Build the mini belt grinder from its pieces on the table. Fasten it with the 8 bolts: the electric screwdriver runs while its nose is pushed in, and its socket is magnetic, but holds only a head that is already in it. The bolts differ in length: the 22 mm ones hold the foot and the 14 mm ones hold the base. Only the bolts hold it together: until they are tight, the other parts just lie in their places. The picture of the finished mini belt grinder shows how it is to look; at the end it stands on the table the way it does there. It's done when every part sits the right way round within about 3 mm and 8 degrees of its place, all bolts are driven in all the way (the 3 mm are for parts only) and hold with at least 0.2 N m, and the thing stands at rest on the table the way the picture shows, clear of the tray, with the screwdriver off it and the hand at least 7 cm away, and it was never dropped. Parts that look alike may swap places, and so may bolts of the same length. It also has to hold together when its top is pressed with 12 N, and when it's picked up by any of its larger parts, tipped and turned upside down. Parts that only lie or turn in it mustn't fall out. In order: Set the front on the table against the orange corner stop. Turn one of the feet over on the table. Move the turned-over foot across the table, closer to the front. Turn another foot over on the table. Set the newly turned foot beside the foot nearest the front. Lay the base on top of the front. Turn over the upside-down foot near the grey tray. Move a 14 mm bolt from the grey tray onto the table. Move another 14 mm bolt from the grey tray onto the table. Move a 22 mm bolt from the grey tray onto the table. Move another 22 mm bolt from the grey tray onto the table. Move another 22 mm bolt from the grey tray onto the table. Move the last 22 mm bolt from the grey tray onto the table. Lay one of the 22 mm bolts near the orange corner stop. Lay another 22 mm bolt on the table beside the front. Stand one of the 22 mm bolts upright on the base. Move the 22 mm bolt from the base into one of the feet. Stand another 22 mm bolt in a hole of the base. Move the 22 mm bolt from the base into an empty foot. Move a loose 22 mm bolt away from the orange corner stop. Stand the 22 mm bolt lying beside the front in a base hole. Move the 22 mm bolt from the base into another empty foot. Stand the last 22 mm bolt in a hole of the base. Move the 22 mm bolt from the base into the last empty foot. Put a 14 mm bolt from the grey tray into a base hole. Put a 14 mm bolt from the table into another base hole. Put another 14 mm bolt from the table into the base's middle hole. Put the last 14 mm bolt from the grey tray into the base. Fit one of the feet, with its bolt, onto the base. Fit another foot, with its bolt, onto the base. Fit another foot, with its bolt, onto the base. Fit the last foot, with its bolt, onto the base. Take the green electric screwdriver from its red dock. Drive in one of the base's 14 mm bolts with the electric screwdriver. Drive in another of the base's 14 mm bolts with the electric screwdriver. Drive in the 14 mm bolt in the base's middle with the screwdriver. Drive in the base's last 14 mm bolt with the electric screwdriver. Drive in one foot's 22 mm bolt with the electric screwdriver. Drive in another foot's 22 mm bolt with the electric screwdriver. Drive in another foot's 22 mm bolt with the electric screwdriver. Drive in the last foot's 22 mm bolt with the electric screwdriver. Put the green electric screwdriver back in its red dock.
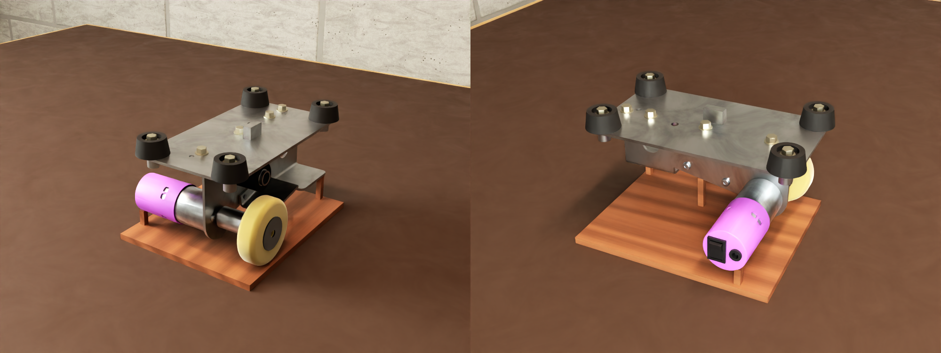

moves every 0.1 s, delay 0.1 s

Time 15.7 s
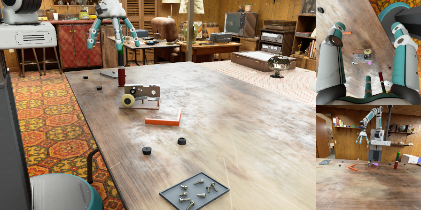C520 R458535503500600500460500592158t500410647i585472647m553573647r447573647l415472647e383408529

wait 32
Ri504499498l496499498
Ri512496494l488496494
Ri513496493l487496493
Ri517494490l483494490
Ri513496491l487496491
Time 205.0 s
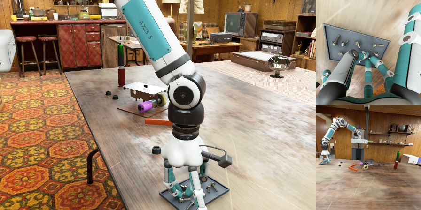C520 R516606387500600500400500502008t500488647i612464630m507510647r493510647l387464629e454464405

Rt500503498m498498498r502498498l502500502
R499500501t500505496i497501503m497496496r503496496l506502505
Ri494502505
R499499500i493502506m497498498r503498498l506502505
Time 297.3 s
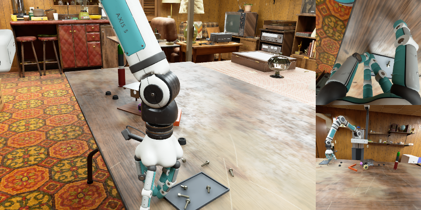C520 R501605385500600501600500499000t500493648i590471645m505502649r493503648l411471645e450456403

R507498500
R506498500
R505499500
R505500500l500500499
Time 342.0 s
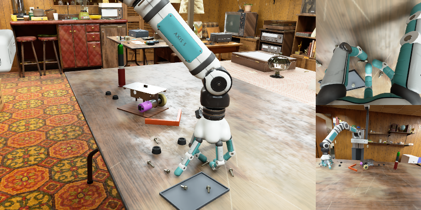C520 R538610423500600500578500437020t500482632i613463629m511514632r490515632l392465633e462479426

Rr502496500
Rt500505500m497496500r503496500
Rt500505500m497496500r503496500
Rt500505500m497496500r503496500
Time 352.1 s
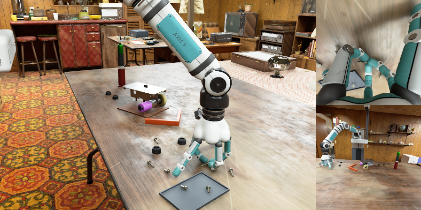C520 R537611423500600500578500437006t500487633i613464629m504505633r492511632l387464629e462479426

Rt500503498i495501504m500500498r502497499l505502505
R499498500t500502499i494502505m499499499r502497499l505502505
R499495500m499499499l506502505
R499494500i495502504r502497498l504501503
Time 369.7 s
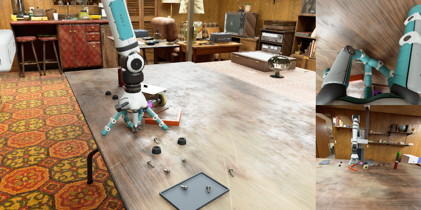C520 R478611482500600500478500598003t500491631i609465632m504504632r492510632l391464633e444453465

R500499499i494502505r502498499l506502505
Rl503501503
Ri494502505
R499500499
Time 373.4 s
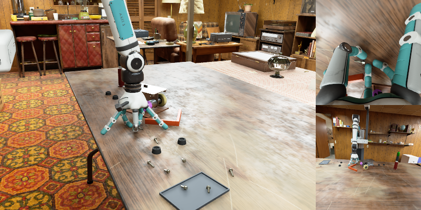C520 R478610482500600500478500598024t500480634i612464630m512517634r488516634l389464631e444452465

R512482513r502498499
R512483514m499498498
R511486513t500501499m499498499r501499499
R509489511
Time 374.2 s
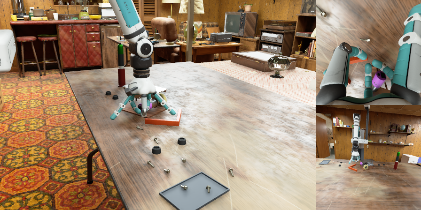C520 R485600491500600500478500598020t500482633i612464630m510514633r489515633l389464631e440448466

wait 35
R500499496500501500500
R502499489500503500500
R505499479500507500500
R508498469500511500500
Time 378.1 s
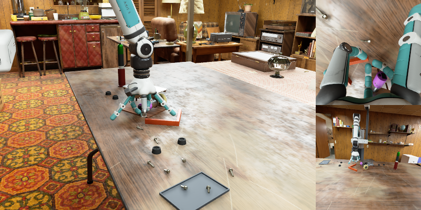C520 R485600489500600500480500598020t500482633i612464630m510514633r489515633l389464631e441448465

R510498461500513500500
R512499454500516500500
R513500450500517500500
R514501448500518500500
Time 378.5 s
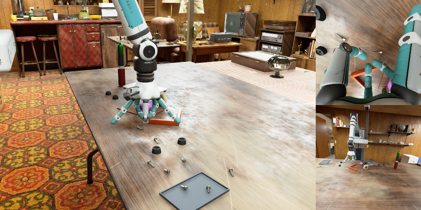C520 R489599476500600500496500600020t500482633i612464630m510514633r489515633l389464631e444447456

R514501449500518500500
R514499450500517500500
R515498450500517500500
R516499449499518499500
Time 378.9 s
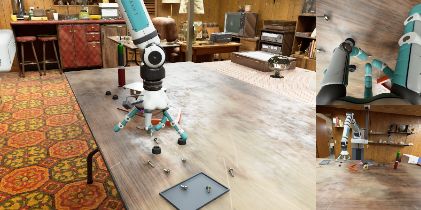C520 R496600452500600500525500597020t500482633i612464630m510514633r489515633l389464631e448448443

R514500451499517499500
R513499457500514500500
R510498466500511500500
R506499476499508500500
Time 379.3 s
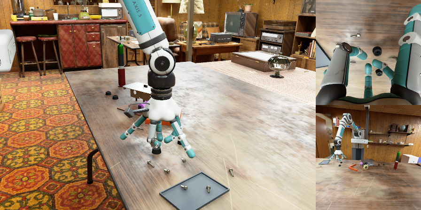C520 R502600434500600500546500589020t500482633i612464630m510514633r489515633l389464631e451449430

R503499486499505500500
hold
hold
hold
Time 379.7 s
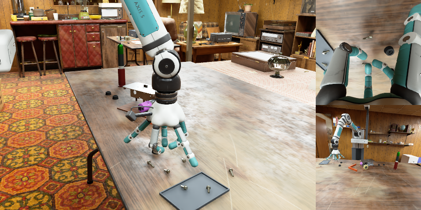C520 R505600425500600500555500583020t500482633i612464630m510514633r489515633l389464631e451450426

hold
hold
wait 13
R496501499
R491503498
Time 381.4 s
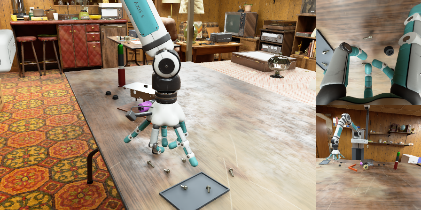C520 R505600425500600500555500583020t500482633i612464630m510514633r489515633l389464631e451450426

R485506497
R480509497
R478512498500499500500
R478512498
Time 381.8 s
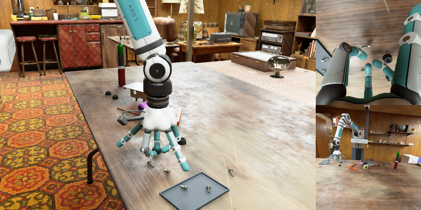C520 R499603424500600500555500584020t500482633i612464630m510514633r489515633l389464631e451450426

R484513499
R492513500
R497511501
R499508501
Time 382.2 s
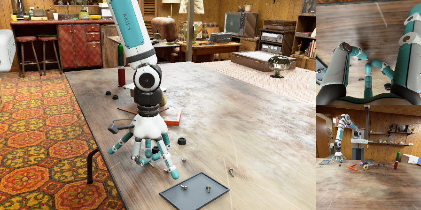C520 R493609424500600500554500584020t500482633i612464630m510514633r489515633l389464631e452452425

R499504500
hold
hold
hold
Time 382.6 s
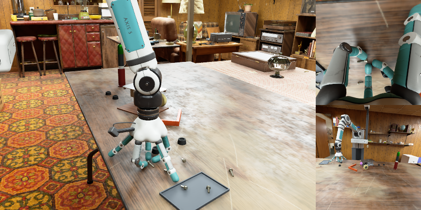C520 R493611424500600500554500584020t500482633i612464630m510515632r489515632l389464631e453454425

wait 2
Rm500501500
hold
R500500500
Rt500502500m499498500r501499500l499499498
Rt500505500m497496500r503496500
hold
Rt500505500m497496500r503496500
Rt500505500m497496500r503496500
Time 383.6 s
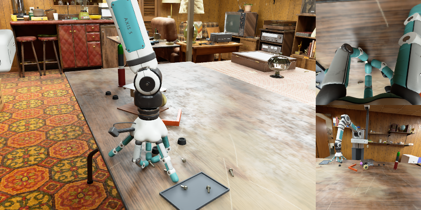C520 R494611424500600500554500584013t500486632i612464630m508512632r491512632l391465633e454454425

Rt500500501m497496500r500500501
Rt500499500m497496500r500501500
Rm497496500
Rm496495502
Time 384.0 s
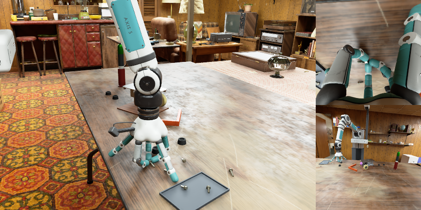C520 R494611424500600500554500584008t500488633i612464630m506508633r492511633l391465633e453454425

Rt500502499i501500499m499500499r501498499l496499497
Rt500503498i498500501m500500498r502497498l499500499
Rt500504498i497501503l501500501
Ri497501503l503501503
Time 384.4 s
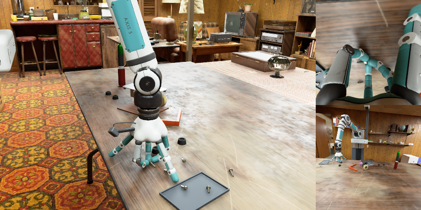C520 R494611424500600500554500584004t500488632i610464632m504504632r492511632l390464632e454454426

Ri498501502l505502504
Rt500501500l503501503
Ri497501502m499500500r502497499l503501503
R499498500t500501499i497501503l505501504
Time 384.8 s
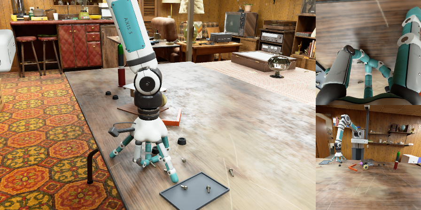C520 R494611424500600500554500584004t500490632i608465634m505505631r492510632l392465634e454454425

R499496500i496501503r502497498l504501503
R499496500t500502499i494501504
Rl501501501
Ri496501503r502497498
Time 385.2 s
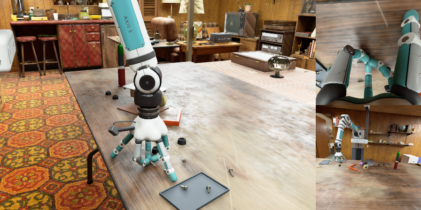C520 R494610424500600500554500584003t500490632i605466636m504505631r493510632l396466637e453453426

Ri495502503m498499499
hold
Ri497501502l501500500
Ri495502503r503497498
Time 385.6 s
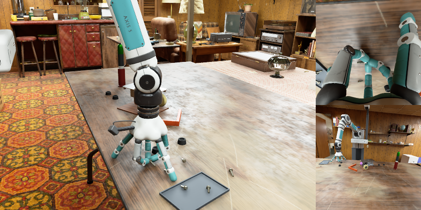C520 R493610424499600500554501584003t500490632i601467639m504504631r493510632l396467637e453453426

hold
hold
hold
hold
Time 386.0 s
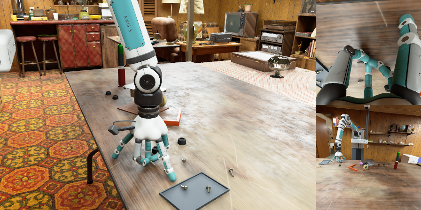C520 R494609424499600500554501584003t500490632i599468639m504504631r493510633l399467639e453453426

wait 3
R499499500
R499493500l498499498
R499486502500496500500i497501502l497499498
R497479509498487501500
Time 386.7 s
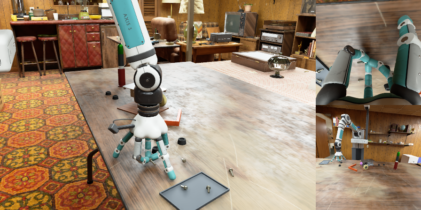C520 R493608424499600500554501584002t500490632i597469641m504504631r493510633l401468640e452452426

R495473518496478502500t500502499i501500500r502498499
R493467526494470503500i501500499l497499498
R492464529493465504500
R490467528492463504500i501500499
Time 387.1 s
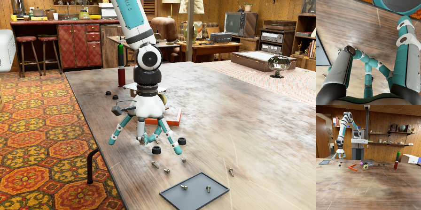C520 R491595432498600492520508598001t500491632i597469641m504504631r493509633l397466638e447444432

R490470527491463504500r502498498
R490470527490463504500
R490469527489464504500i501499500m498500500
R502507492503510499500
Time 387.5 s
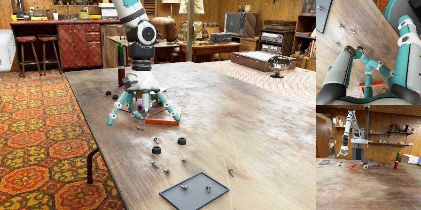C520 R488584442500598479472520594001t500491632i598469641m504504631r493509632l397466638e438434443

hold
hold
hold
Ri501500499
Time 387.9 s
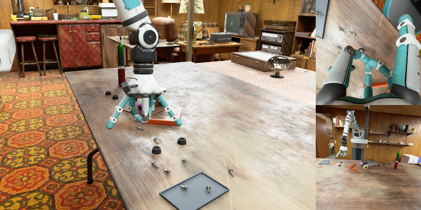C520 R489586440499598482480517596001t500491632i599468640m504504632r493509632l397466638e439436442

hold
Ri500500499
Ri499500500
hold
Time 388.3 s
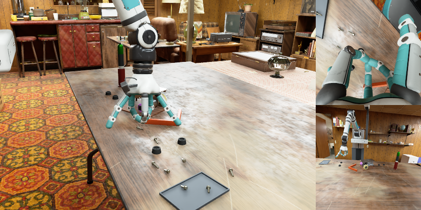C520 R488586440499598482480517596001t500491632i598468640m504504632r493509632l397466638e439436442

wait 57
Rl499500499
R502501502501504499500t500500499i503499499m499501500r501499499l497499498
R507504505501510498500t500496500i508498495m503506500r499502499l493498494
R513508509502519497500t500492501i513496491m505510501r497505500
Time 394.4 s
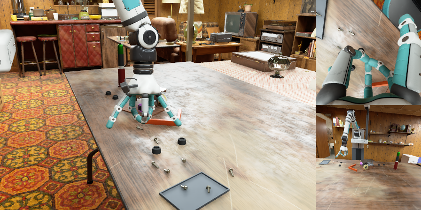C520 R489586441499599483485517597002t500491632i600467639m504504632r493509633l397467638e440436442

R519512514504527496500t500492501i511497491m506510501r497505500l494498495
R524516518506535495500
R527519521507541495500l496499497
R528519521507541496500r499501500l496499496
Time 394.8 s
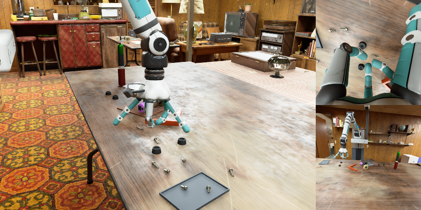C520 R498592448498599489529511595018t500482633i612464630m510514632r490514632l391465633e445442443

R526516519507537496500l496499496
R520511515506528497500
R513506510504519498500
R507503505502511499500
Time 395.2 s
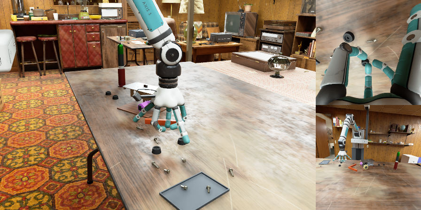C520 R508599456499600498571501571020t500482633i612464630m511515633r490514632l391465632e451452445

R502501502
R500499500
hold
hold
hold
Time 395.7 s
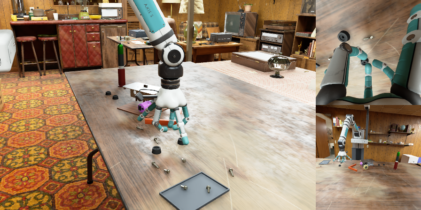C520 R509600458500600500575500566020t500482633i612464630m511515633r489514632l391465632e451454445

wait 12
R496500500
R492502501501502500500
R487506503501503500500
R481510504500503500500
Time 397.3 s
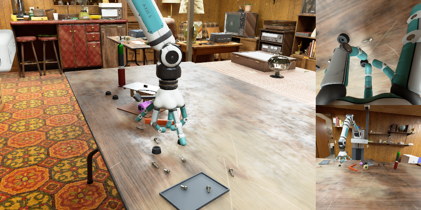C520 R508600458500600500576500565020t500482633i612464630m511515633r489514632l391465632e451453445

R478513505500504500500
R479513505500504500500
R484513503500503500500
R491513501
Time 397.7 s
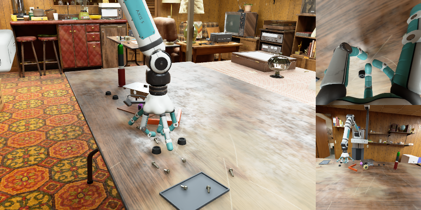C520 R500605460500600500579500561020t500482633i612464630m511515633r489514632l390465632e451454448

R497510500
R499507500
R500503500
hold
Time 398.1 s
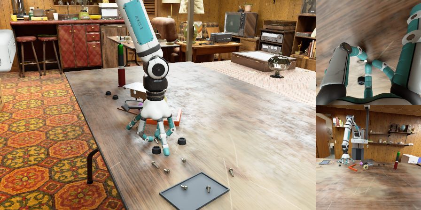C520 R497610460500600500580500560020t500482633i612464629m511515633r489514632l390465632e452457449

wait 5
R500500499
hold
R499500499t500502500m499499500r501499500
R499500500t500505500m497496500r503496500
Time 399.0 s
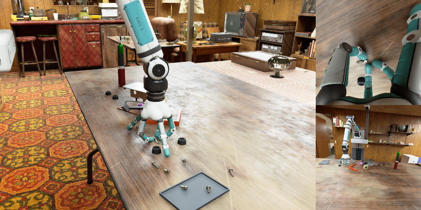C520 R498611460500600500580500560020t500482633i612464629m511515632r489514632l390465632e453457449

hold
Rt500505500m497496500r503496500
R499500499t500505500m497496500r503496500
Rt500505500m497496500r503496500
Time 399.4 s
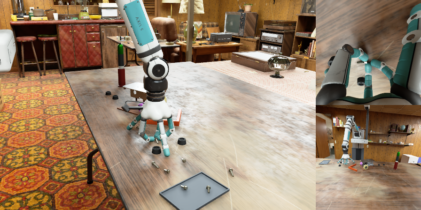C520 R498611461500600500580500560010t500487632i612464629m508511632r492511632l390465632e453457449

Rt500499500m497496500r500501500
Rm497496500
Rm496495501
Rt500503499m499500499r501498499l497499497
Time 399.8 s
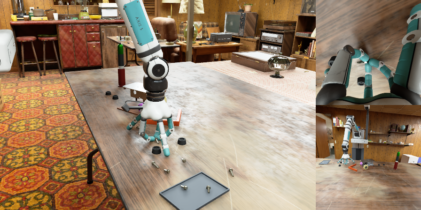C520 R498611461500600500580500560006t500488633i612464629m506507633r492510633l390465632e452457449

Rt500504498i496501504m499500498r502497498l499499499
Ri494502505l501500501
Rl502501502
Ri495501504r502497499l503501502
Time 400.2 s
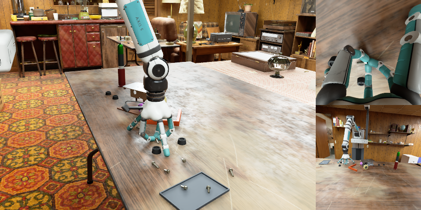C520 R498611461500600500580500560004t500490632i611464631m505505632r492510632l391465632e453457449

Ri494502505l503501503
hold
Ri495501504l505501504
Ri496501503r502497498l504501503
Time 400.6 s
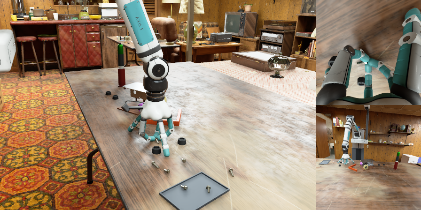C520 R498611460499600500580501560004t500490632i607466635m505505631r493510633l392465634e453457449

R500498499t500502499
R500496499r503496497l504501503
R500496499i496501503l505502504
Ri496501503l505502504
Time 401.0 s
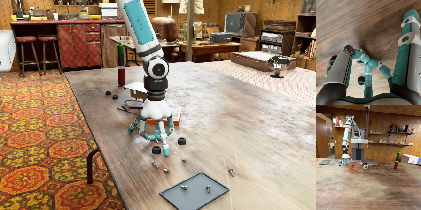C520 R498610460499600500580501560003t500490632i605466636m505505631r493510633l395466636e452457449

hold
hold
Rl501500501
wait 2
Rl499500499
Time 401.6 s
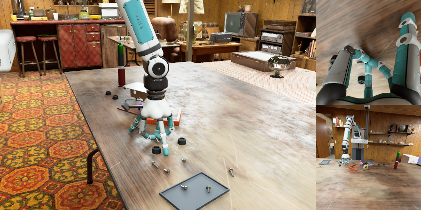C520 R498609460500600500580501560003t500490632i602467638m505505631r493510633l398467638e452456449

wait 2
Rl502501501
Rl504501502
Rl504501503
Rl505502503
Rl505502503
